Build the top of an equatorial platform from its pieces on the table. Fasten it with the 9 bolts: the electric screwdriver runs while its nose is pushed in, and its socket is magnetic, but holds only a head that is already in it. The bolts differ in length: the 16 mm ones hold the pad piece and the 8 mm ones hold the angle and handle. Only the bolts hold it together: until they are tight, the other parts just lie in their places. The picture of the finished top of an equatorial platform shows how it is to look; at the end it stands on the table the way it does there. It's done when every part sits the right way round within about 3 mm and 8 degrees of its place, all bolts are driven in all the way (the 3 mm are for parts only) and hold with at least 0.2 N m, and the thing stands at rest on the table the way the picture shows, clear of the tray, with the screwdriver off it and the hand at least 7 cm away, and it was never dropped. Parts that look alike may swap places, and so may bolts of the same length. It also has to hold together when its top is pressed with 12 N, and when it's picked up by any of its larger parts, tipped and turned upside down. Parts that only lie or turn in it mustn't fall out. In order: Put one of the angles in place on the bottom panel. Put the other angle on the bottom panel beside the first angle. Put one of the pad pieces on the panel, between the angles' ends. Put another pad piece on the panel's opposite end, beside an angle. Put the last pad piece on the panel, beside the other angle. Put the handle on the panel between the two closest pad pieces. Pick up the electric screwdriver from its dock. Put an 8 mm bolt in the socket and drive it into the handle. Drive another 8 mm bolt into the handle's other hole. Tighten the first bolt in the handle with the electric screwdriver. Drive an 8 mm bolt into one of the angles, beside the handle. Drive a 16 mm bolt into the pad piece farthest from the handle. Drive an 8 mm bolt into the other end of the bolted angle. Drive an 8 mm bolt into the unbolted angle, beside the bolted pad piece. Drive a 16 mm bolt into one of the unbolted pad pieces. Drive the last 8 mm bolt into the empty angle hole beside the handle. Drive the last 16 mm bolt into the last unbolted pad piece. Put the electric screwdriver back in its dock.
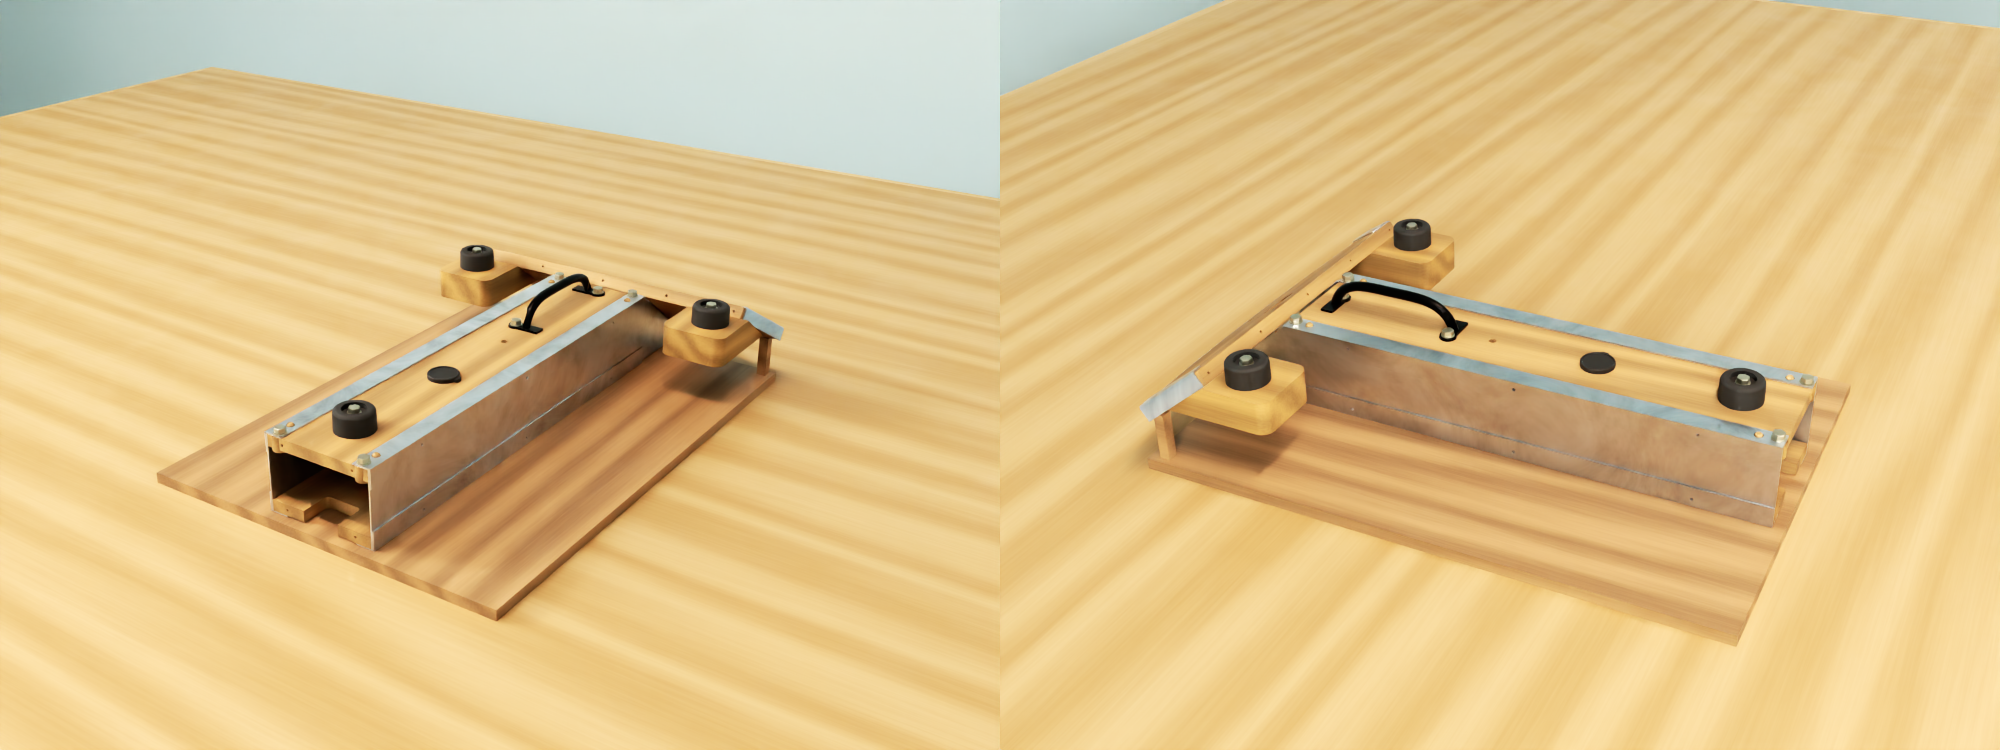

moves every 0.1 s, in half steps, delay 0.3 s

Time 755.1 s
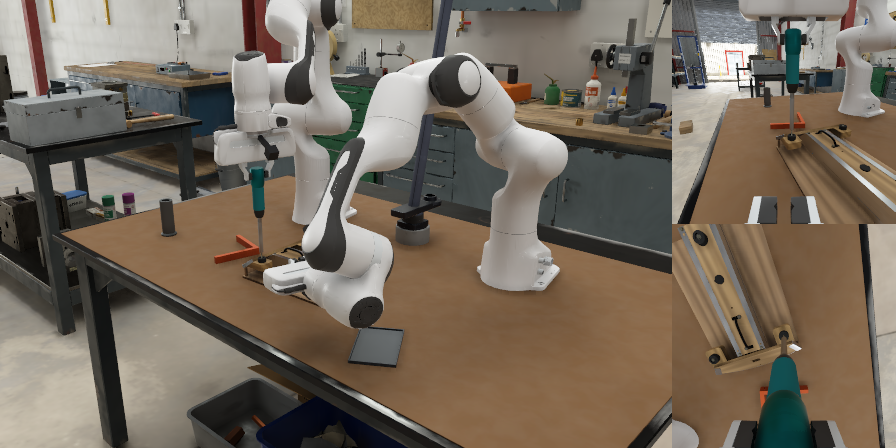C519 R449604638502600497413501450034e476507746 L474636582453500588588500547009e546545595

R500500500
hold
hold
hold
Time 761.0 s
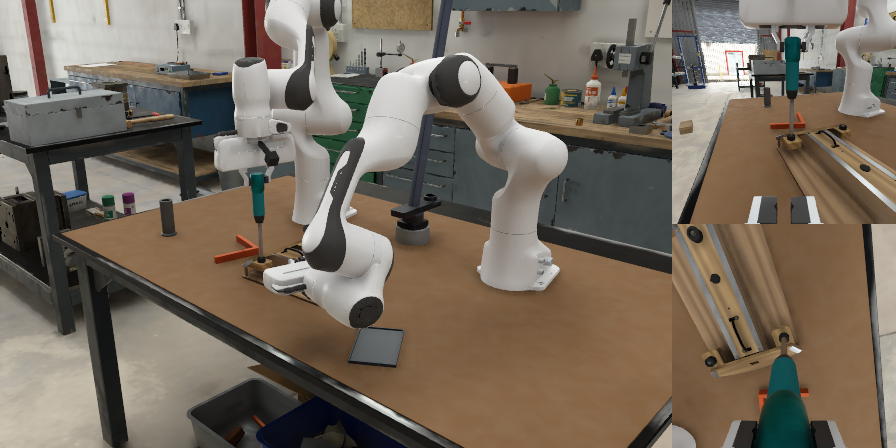C519 R449608638502600497413500450034e475508745 L474636581453500588588500547009e546545595

R500500500
R502500501
hold
hold
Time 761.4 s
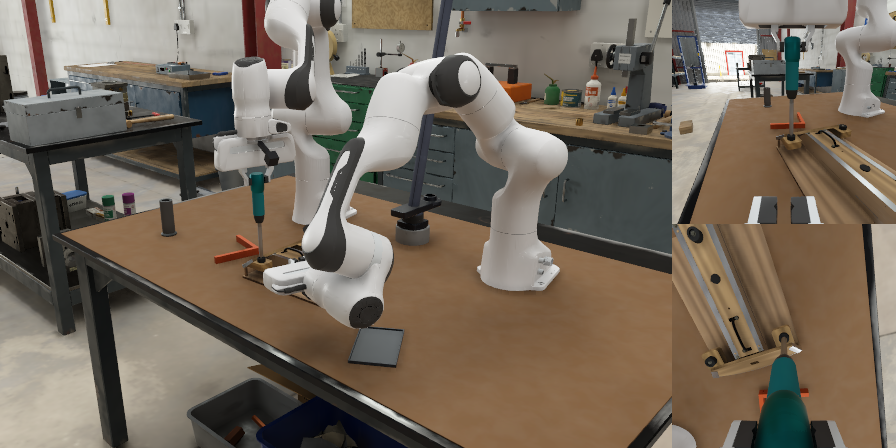C519 R449608638502600497413501450034e475508745 L474636581453500588588500547009e546545595

hold
hold
hold
hold
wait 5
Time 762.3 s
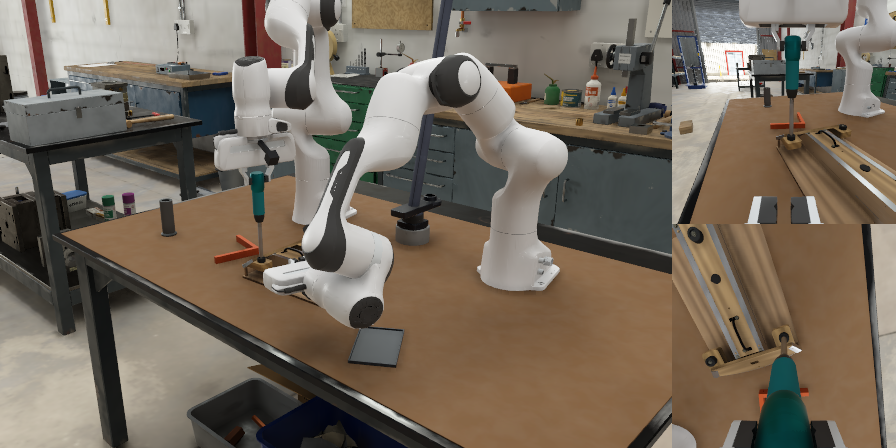C519 R449607638502600497413500450034e475508745 L474636581453500588588500547009e546545595

R500504500
R500506500
R499510502
R500512503
hold
R502510501
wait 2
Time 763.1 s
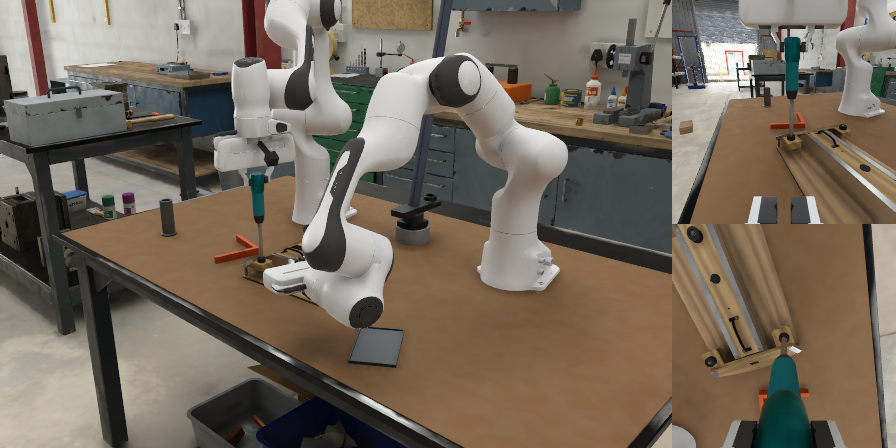C519 R449608638502600497413501450034e475508745 L474636581453500588588500547009e546545595

hold
hold
hold
hold
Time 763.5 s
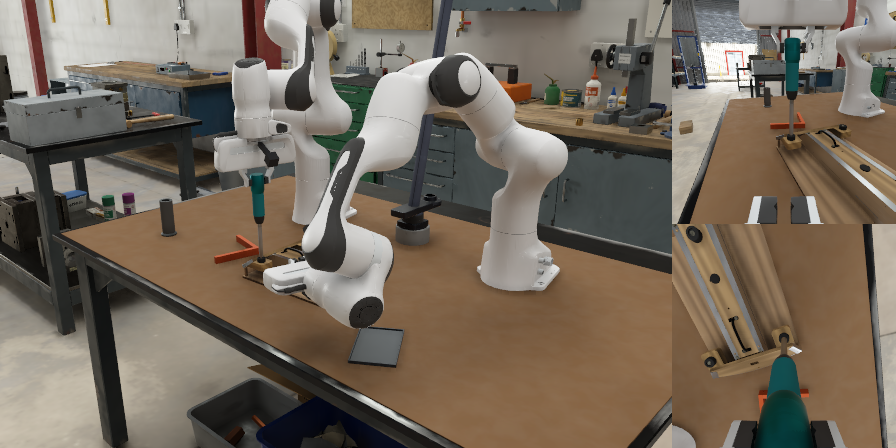C519 R449608638502600497413501450034e475508744 L474636581453500588588500547009e546545595

hold
hold
R500510503
hold
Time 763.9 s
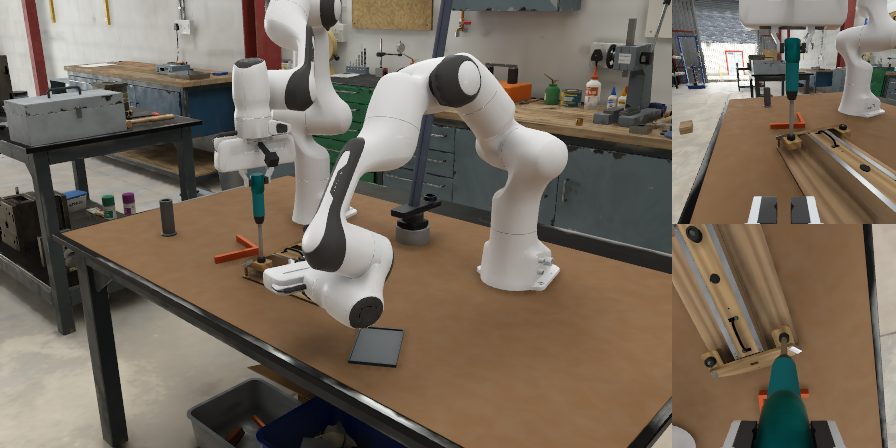C519 R449608638502600497413500450034e475508744 L474636581453500588588500547009e546545595

hold
hold
hold
hold
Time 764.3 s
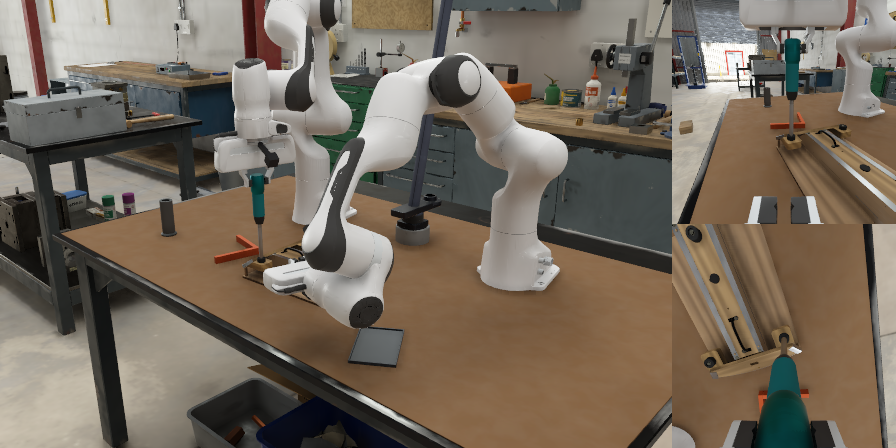C519 R449609638502600497413500450034e475508744 L474636581453500588588500547009e546545595

R502510501
hold
hold
hold
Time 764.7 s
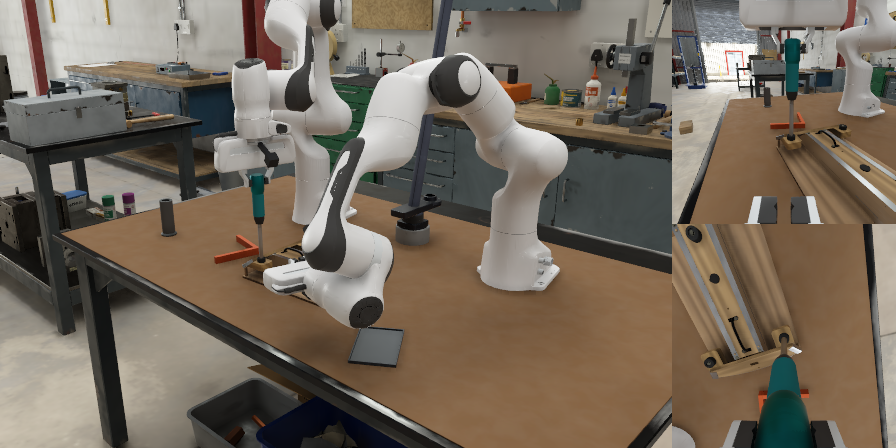C519 R449609638502600497413500450034e475508744 L474636581453500588588500547009e546545595

hold
R500510503
hold
hold
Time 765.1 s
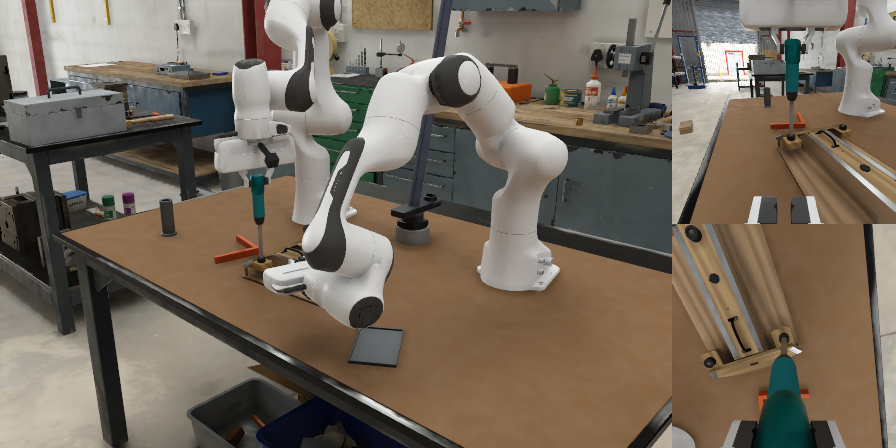C519 R449609638502600497413500450034e475508744 L474636581453500588588500547009e546545595

hold
hold
R500510500
hold
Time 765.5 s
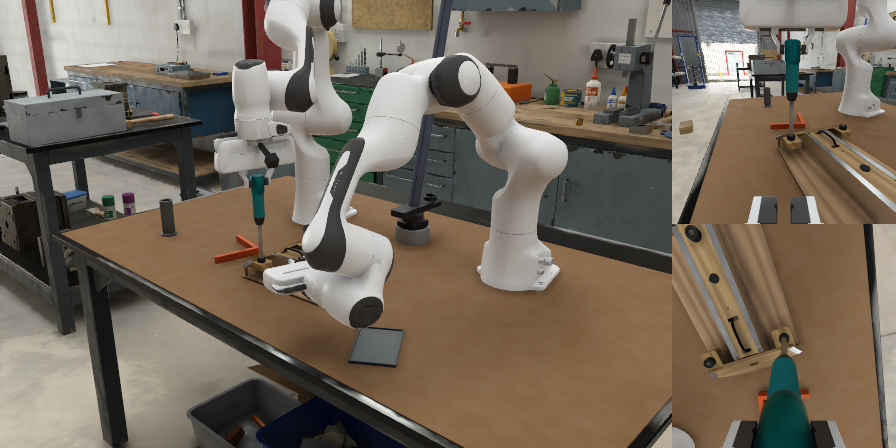C519 R449609638502600497413500450034e475508744 L474636581453500588588500547009e546545595

hold
R500508503
hold
hold
